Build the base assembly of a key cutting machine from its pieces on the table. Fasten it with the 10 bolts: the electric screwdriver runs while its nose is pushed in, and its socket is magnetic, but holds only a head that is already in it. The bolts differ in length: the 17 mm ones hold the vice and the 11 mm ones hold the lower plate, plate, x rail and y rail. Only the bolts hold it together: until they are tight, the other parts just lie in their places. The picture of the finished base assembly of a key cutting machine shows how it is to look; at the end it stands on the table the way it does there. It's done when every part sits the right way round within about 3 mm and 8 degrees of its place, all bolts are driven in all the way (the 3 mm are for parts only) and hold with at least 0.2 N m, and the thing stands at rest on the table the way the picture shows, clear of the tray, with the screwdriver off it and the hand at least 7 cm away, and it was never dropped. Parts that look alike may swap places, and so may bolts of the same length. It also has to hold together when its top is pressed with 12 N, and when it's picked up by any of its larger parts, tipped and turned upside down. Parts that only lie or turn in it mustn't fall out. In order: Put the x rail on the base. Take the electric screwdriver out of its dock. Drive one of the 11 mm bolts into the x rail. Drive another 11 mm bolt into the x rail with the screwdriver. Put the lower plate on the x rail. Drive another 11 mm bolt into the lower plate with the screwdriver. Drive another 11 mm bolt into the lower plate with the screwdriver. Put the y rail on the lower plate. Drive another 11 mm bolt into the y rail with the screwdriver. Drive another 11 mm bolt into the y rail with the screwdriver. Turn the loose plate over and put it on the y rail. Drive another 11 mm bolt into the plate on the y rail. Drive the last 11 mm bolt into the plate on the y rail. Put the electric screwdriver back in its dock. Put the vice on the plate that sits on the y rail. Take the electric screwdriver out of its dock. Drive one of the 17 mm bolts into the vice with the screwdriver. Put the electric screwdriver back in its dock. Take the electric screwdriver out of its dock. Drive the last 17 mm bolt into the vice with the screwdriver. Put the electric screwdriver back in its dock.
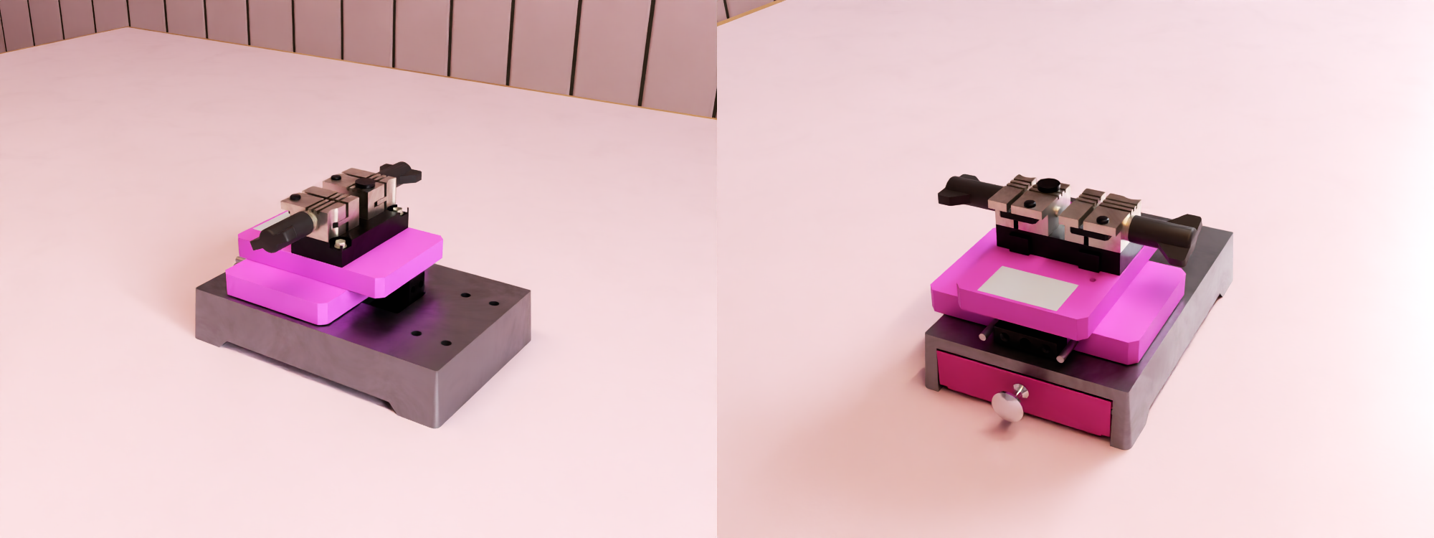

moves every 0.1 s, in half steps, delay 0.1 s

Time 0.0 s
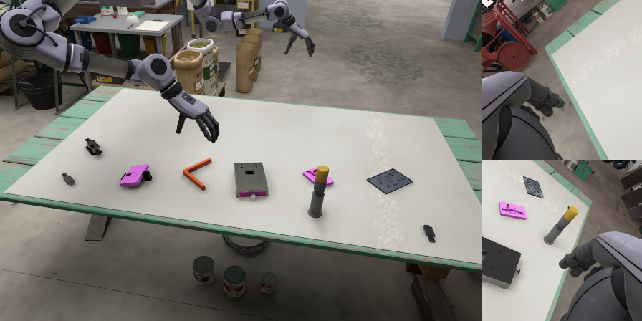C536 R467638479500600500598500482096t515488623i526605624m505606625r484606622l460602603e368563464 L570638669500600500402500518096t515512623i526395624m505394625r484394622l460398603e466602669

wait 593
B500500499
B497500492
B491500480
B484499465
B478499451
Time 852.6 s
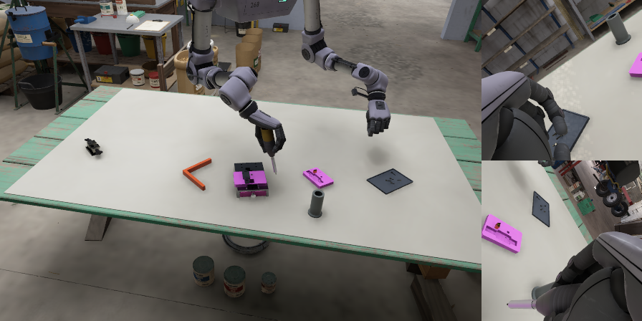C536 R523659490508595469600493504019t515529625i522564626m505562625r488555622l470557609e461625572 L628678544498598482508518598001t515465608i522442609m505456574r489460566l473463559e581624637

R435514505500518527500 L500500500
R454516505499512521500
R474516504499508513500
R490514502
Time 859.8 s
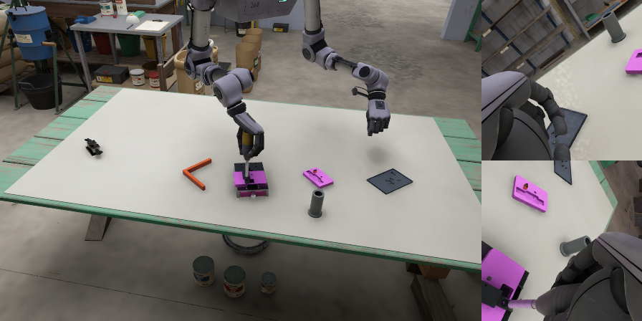C536 R506665492483594470598514488019t516529625i522564626m505562625r488555622l470557609e459623579 L628678545499598483509517598001t515465608i522442609m505456574r489460566l473463559e582623637

hold
hold
hold
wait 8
Rt505539482
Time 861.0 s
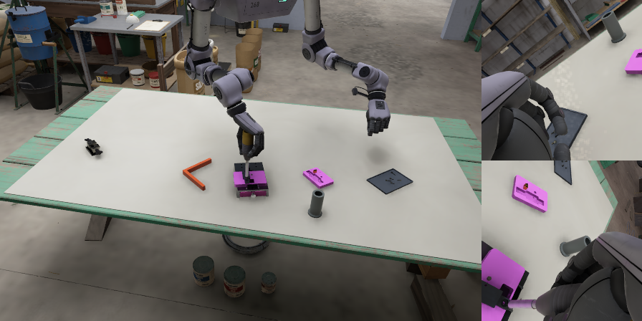C536 R506665492483594470598514488019t516529625i522564626m505562625r488555622l470557609e459623579 L628678545499598483509517598001t515465608i522442609m505456574r489460566l473463559e582623637

hold
hold
hold
hold
hold
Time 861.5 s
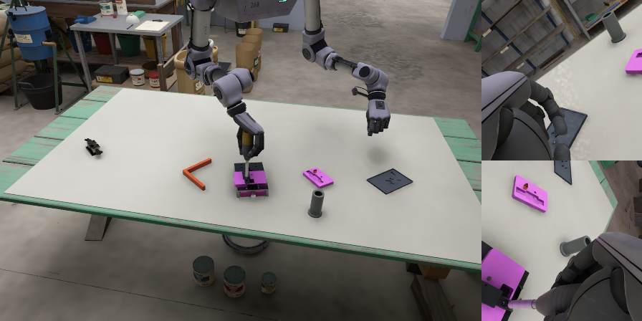C536 R506665492483594470598514488019t515529625i522564626m505562625r488555622l470557609e459623579 L628678545499598483509517598001t515465608i522442609m505456574r489460566l473463559e582623637

hold
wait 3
R502502500
R502506501t506539482
R502508501
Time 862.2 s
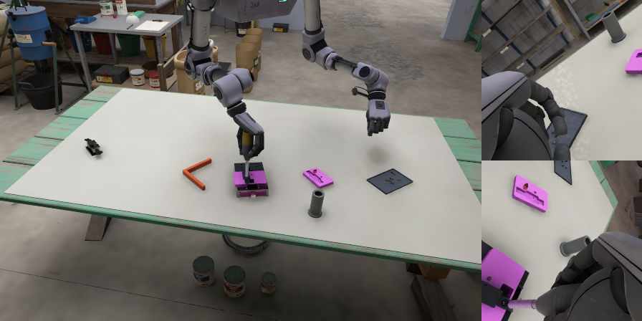C536 R506665492483594470598514488019t515529625i522564626m505562625r488555622l470557609e459623579 L628678545499598483509517598001t515465608i522442609m505456574r489460566l473463559e582623637

R502508501
R502504500
hold
hold
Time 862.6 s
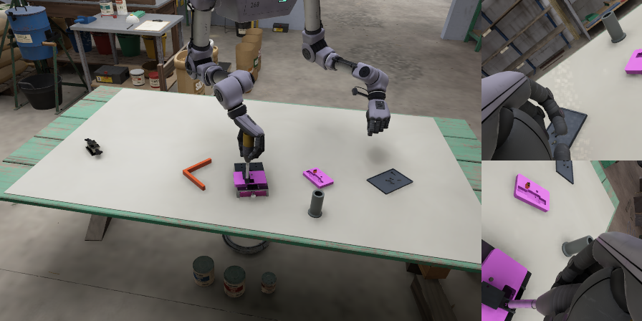C536 R507667492483594470598514488019t515529625i522564626m505562625r488555622l470557609e459623579 L628678545499598483509517598001t515465608i522442609m505456574r489460566l473463559e582623637

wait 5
R500500500
R500502500
R498506500
R498506500
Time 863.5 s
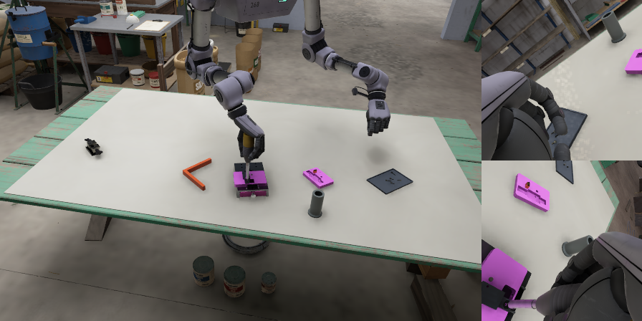C536 R507667492483594470598514488019t515529625i522564626m505562625r488555622l470557609e459623579 L628678545499598483509517598001t515465608i522442609m505456574r489460566l473463559e582623637

R500506500
R500508502
R500508502
R500506500
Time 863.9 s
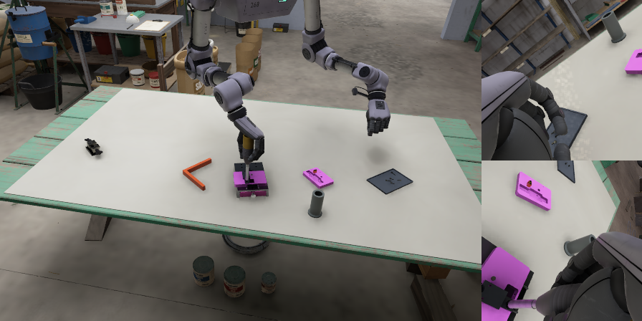C536 R507669492483594470598514488019t515529625i522564626m505562625r488555622l470557609e459622579 L628678545499598483509517598001t515465608i522442609m505456574r489460566l473463559e582623637

R500504500
R500498500
hold
R500498500
hold
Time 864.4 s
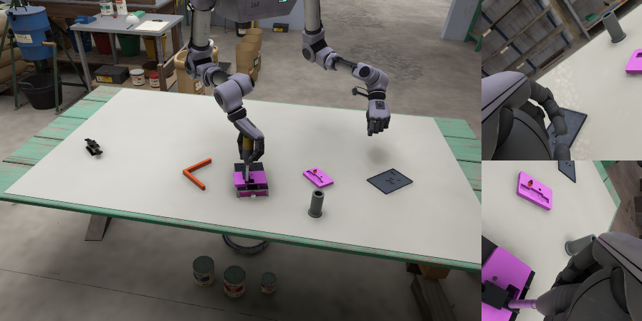C536 R507670492483594470598514488019t515529625i522564626m505562625r488555622l470557609e459622579 L628678545499598483509517598001t515465608i522442609m505456574r489460566l473463559e582624637

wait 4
R500500500
R500504500
R500508500
R500510502502502500500
hold
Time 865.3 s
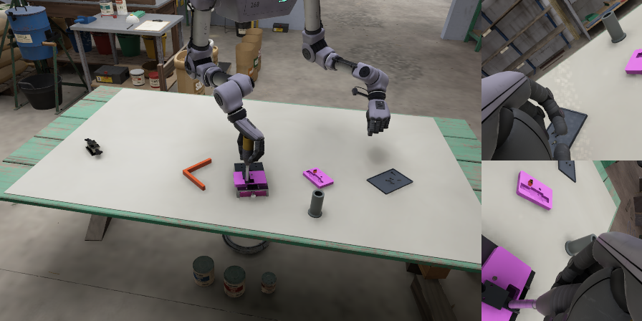C536 R507670492483594470598514488018t515529625i522563626m505561625r488555622l470557609e459622579 L628678545499598483509517598001t515465608i522442609m505456574r489460566l473463559e582623637

hold
hold
R499506502
R499508502
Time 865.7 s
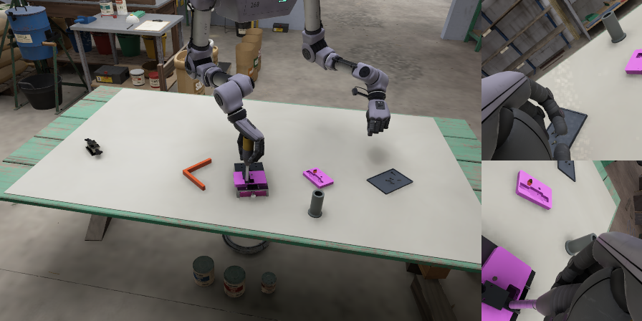C536 R507670492483594470598514488018t515529625i522563626m505561625r488555622l470557609e459622580 L628678544499598483509517598001t515465608i522442609m505456574r489460566l473463559e582623637

hold
R500508502500502500500
hold
hold
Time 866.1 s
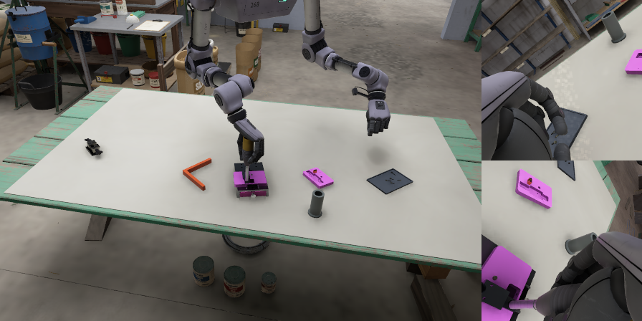C536 R507671492483594470598514487018t515529625i522563626m505561625r488555622l470557609e459622580 L628678544499598483509517598001t515465608i522442609m505456574r489460566l473463559e582623637

hold
hold
hold
R500508502502502500500
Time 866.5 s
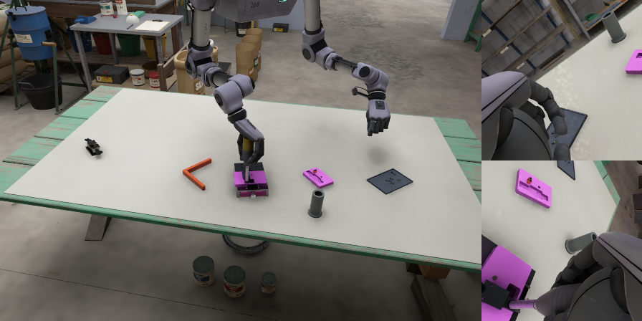C536 R507671492483594470598514487018t515529625i522563626m505561625r488555622l470557609e459622580 L628678544499598483509517598001t515465608i522442609m505456574r489460566l473463559e582623637

hold
R499508504
R499508504
hold
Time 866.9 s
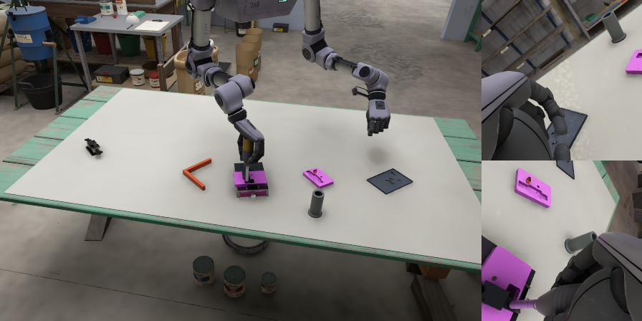C536 R507671492483594470598514486018t515529625i522563626m505561625r488555622l470557609e459622580 L628678544499598483509517598001t515465608i522442609m505456574r489460566l473463559e582623637

hold
hold
hold
hold
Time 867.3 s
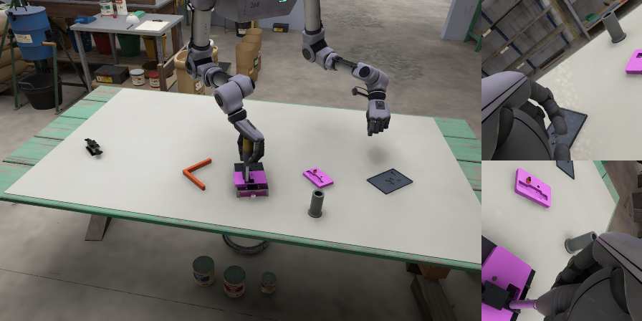C536 R507671492483594470598514486018t515529625i522563626m505561625r488555622l470557609e459622580 L628678544499598483509517598001t515465608i522442609m505456574r489460566l473463559e582623637

hold
R499508502
R499510502
hold
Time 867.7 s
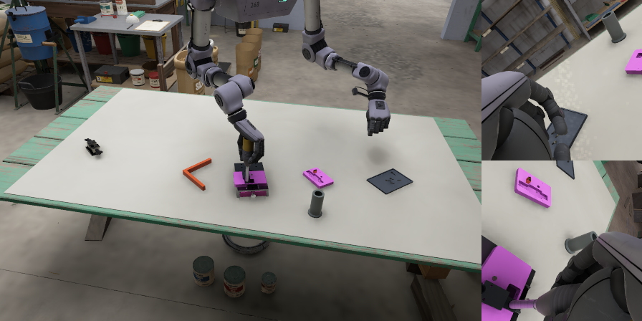C536 R507671492483594470598514486018t515529625i522563626m505561625r488555622l470557609e459622580 L628678544499598483509517598001t515465608i522442609m505456574r489460566l473463559e582623637

hold
hold
R499508504500502500500
hold
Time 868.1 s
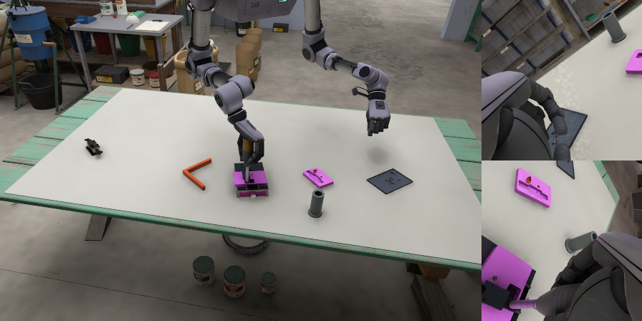C536 R507671492483594470598514486018t515529625i522563626m505561625r488555622l470557609e459622580 L628678544499598483509517598001t515465608i522442609m505456574r489460566l473463559e582623637

hold
R499508502502500501500
hold
hold
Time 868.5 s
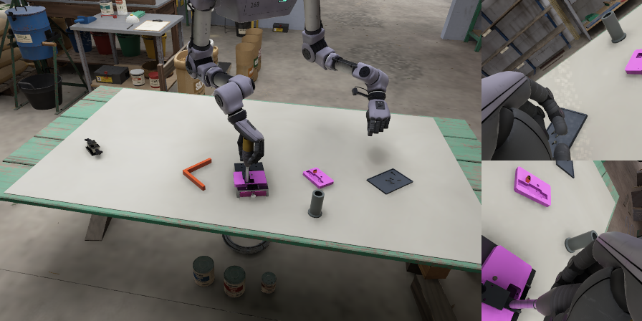C536 R507672492482594470598514485018t515529625i522563626m505561625r488555622l470557609e460622580 L628678544499598483509517598001t515465608i522442609m505456574r489460566l473463559e582623637

R499508502502502500500
R499510502
hold
hold
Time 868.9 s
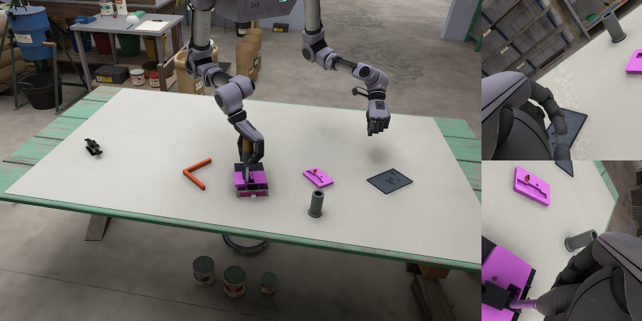C536 R507672492482594471598513484018t515529625i522563626m505561625r488555622l470557609e460622580 L628678544499598483509517598001t515465608i522442609m505456574r489460566l473463559e582623637

hold
hold
R499508504500502502500
hold
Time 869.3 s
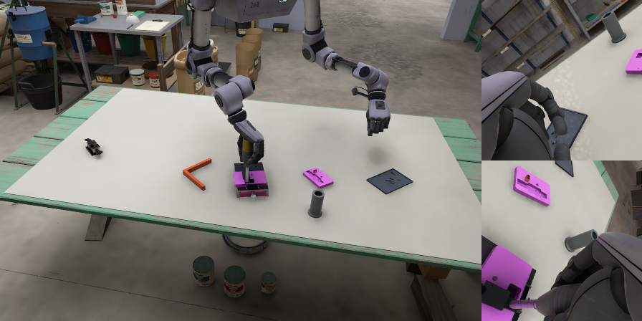C536 R507672492482594471598514484018t515529625i522563626m505561625r488555622l470557609e459622580 L628678544499598483509517598001t515465608i522442609m505456574r489460566l473463559e582623637

hold
R499508502502500500500
hold
R499508502
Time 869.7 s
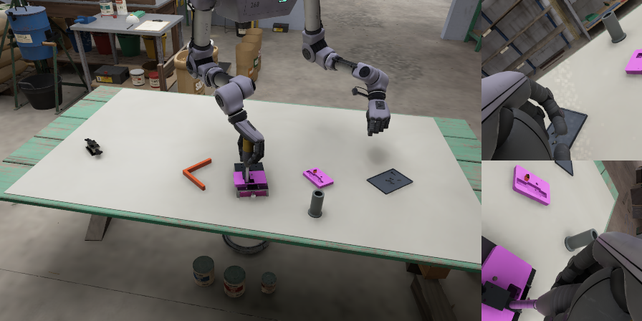C536 R507672492482594471598514483018t515529625i522563626m505561625r488555622l470557609e460622581 L628678544499598483509517598001t515465608i522442609m505456574r489460566l473463559e582623637

hold
hold
R499508502
hold
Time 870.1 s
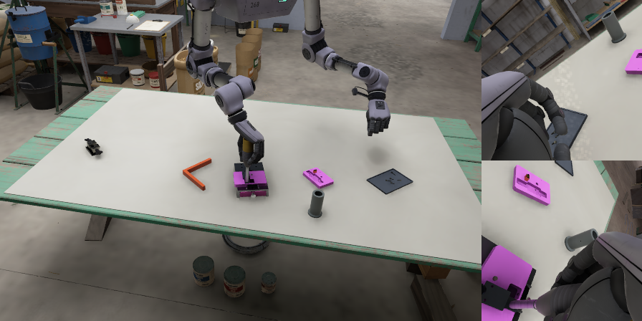C536 R507672492482594471598514483018t513529624i522563626m505562625r488555622l470557609e460622580 L628678544499598483509517598001t515465608i522442609m505456574r489460566l473463559e582623637

R500498500500500500500t512540482i498473488
hold
hold
R500504502t507540481
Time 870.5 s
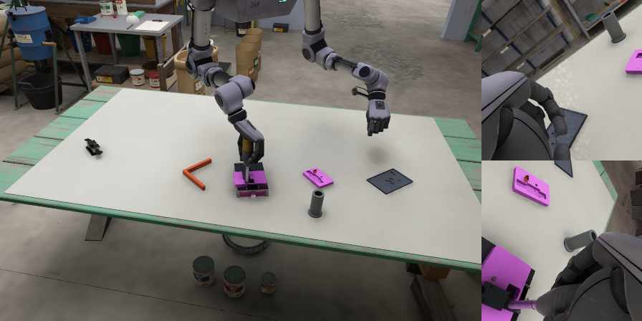C536 R507671492482594471598513484018t516528625i522563626m505561625r488555622l470557609e460622580 L628678545499598483509517598001t515465608i522442609m505456574r489460566l473463559e582624637

hold
hold
hold
hold
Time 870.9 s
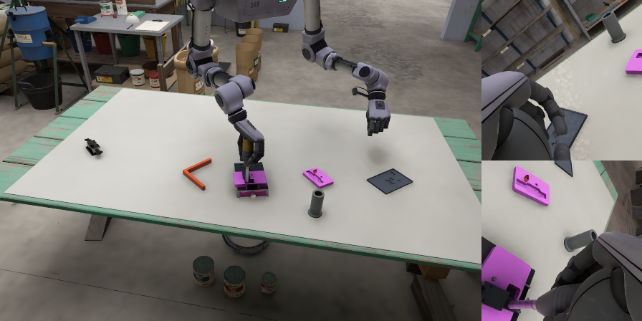C536 R507671492482594471598513484018t516528625i522563626m505561625r488555622l470557609e460622580 L628678545499598483509517598001t515465608i522442609m505456574r489460566l473463559e582623637

R499500502502496500500
R499498502502492500500
R499496502500492500500
R499492502500496500500t506540482
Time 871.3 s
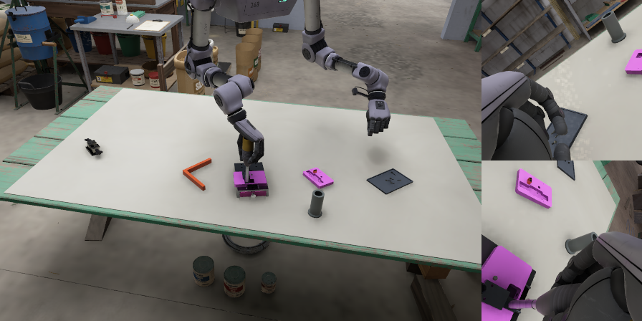C536 R507671492483594470598514487018t516529625i522563626m505561625r488555622l470557609e459622580 L628678544499598483509517598001t515465608i522442609m505456574r489460566l473463559e582624637

R500490500500496500500t505539482
R500490500
R502492500502504500500
R502494500502508500500
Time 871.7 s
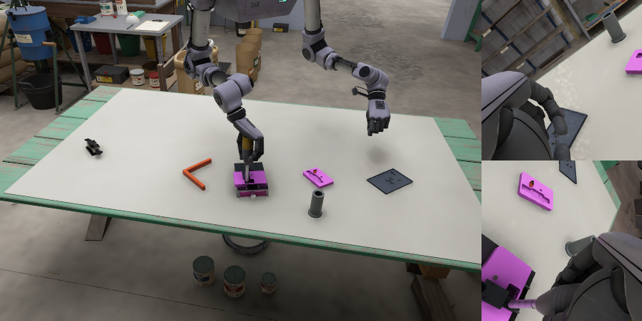C536 R507670492484594470598514489018t517529625i522563626m505561625r488555622l470557609e458622579 L628678545499598483509517598001t515465608i522442609m505456574r489460566l473463559e582623637

R502494500500500500500
R500494500500494500500
R500492498500500500500
R500494498500506500500t504539482
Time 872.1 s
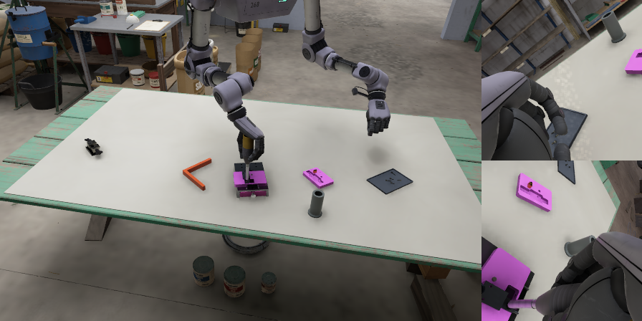C536 R507669492484594470598514489018t517529625i522563626m505561625r488555622l470557609e458622579 L628678545499598483509517598001t515465608i522442609m505456574r489460566l473463559e582623637

R502494500500502500500
R500492500500496500500
R500488498
R500482500
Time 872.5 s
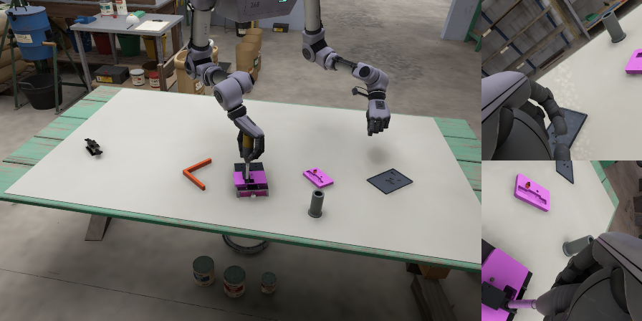C536 R507668492484594470598514488018t516529625i522563626m505561625r488555622l470557609e459623579 L628678545499598483509517598001t515465608i522442609m505456574r489460566l473463559e582623637

R500474502
R500470502
R500472500502502501500
R500480500
